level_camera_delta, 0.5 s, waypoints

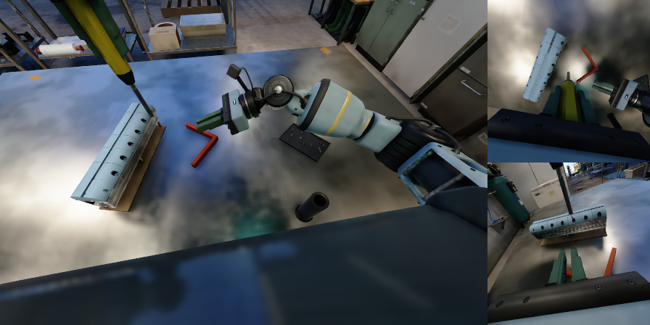R -112 320 312, -93 35 -15, -12 9 99, 10. L -240 141 325, 1 100 -1, 99 -1 16, 30. Base. Camera 1206, 0 85 52, 100 0 0

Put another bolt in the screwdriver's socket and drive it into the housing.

R645535532485518438500 L410511573500500500471
